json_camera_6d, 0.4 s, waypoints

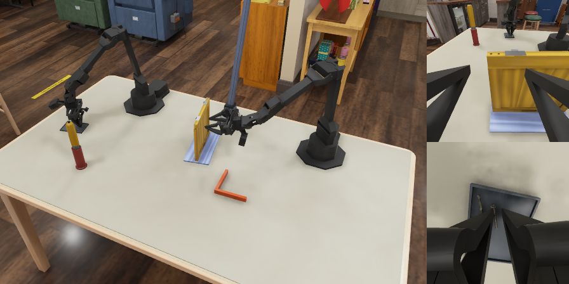R -651 -85 1827, -1 80 60, 7 60 -79, 10. L -14 -75 1517, -94 9 34, 24 -54 80, 64. Camera 1843, 0 -79 -62
{"right": {"position": [-0.651, -0.085, 1.827], "rotation": [0.997, -0.038, 0.063, 0.073, 0.604, -0.794], "gripper": 0.010}, "left": {"position": [-0.014, -0.075, 1.517], "rotation": [-0.254, -0.834, -0.489, 0.243, -0.545, 0.803], "gripper": 0.064}}

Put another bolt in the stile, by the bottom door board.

{"right": {"position": [-0.649, -0.081, 1.829], "rotation": [0.997, -0.038, 0.063, 0.073, 0.604, -0.794], "gripper": 0.010}, "left": {"position": [-0.015, -0.076, 1.517], "rotation": [-0.251, -0.836, -0.488, 0.249, -0.543, 0.802], "gripper": 0.064}}
